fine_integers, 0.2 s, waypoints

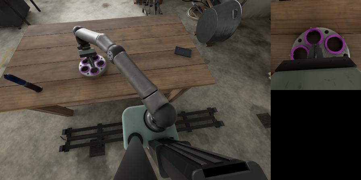R 504 418 51, -56 -6 -82, -9 100 -1, 6. Base. Camera -9 142 632, 40 -5 -91, -13 -99 0
50402,41821,5054,1140,-25371,487,606,0,0,0

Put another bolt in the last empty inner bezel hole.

50414,41921,5154,1140,-25371,487,0,0,0,0
